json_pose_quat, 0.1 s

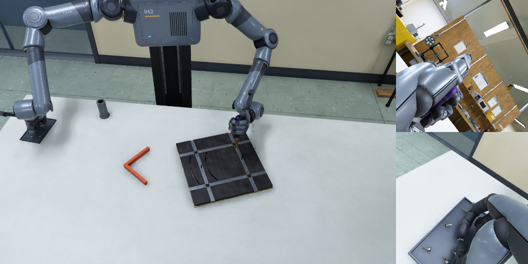R 344 -607 19, 12 -21 -97, -99 6 -13, 2, tips 17 33 108, 25 60 109, 6 44 75, -13 41 67. L 513 207 184, 25 -94 23, -93 -29 -20, 0, tips 70 -94 79, 25 -47 84, 6 -36 73, -13 -38 73. Base. Camera 1411 43 1087, -69 5 -73, 7 100 0
{"right": {"position": [0.344, -0.607, 0.019], "rotation": [0.029, 0.677, -0.726, 0.117], "gripper": 0.002, "thumb": [0.017, 0.033, 0.108], "index": [0.025, 0.060, 0.109], "middle": [0.006, 0.044, 0.075], "ring": [-0.013, 0.041, 0.067]}, "left": {"position": [0.513, 0.207, 0.184], "rotation": [0.411, 0.450, -0.429, 0.667], "gripper": 0.000, "thumb": [0.070, -0.094, 0.079], "index": [0.025, -0.047, 0.084], "middle": [0.006, -0.036, 0.073], "ring": [-0.013, -0.038, 0.073]}, "base": [0.000, 0.000, 0.000]}

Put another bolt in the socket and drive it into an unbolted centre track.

{"right": {"position": [0.345, -0.607, 0.019], "rotation": [0.030, 0.677, -0.726, 0.117], "middle": [0.006, 0.044, 0.074], "ring": [-0.013, 0.041, 0.066]}, "left": {"position": [0.512, 0.209, 0.177], "rotation": [0.415, 0.457, -0.421, 0.664], "thumb": [0.067, -0.095, 0.079], "index": [0.025, -0.046, 0.082], "middle": [0.006, -0.037, 0.068], "ring": [-0.013, -0.038, 0.068]}}
